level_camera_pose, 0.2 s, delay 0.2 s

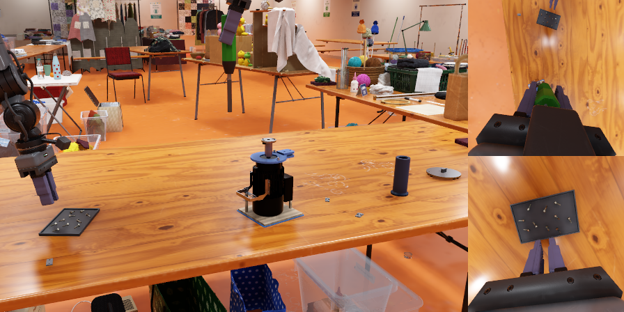R -456 415 1035, 18 98 -2, -7 0 -100, 15. L -18 40 1080, -34 94 -3, -7 0 100, 37. Base. Camera 1236, 0 29 96, 100 1 0
R386604509518598498493500400015 L495510520466594497493500600037 B500500500

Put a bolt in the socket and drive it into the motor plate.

R388605508501600497501497400018 L496510520466594497493501600027
